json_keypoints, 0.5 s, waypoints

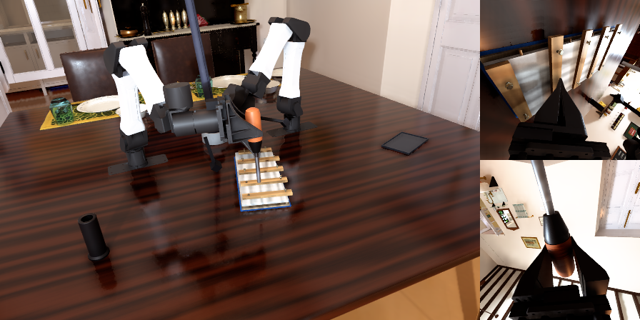R 465 -20 209, 29 96 4, -95 29 -4, 37. L 269 62 39, 58 -33 -74, 64 -37 67, 0. Camera 1188 -324 542, -84 29 -46, 36 93 -7
{"right": {"points": [429.5, -134.2, 204.6, 491.9, -28.0, 210.7, 437.5, -11.2, 208.3]}, "left": {"points": [198.6, 101.8, 128.2, 275.1, 58.2, 46.0, 262.3, 65.7, 32.6]}}

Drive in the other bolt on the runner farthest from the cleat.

{"right": {"points": [453.6, -74.1, 193.6, 504.1, 37.3, 195.8, 458.4, 48.1, 195.2]}, "left": {"points": [198.9, 101.8, 128.2, 275.4, 58.1, 46.1, 262.3, 65.7, 32.4]}}
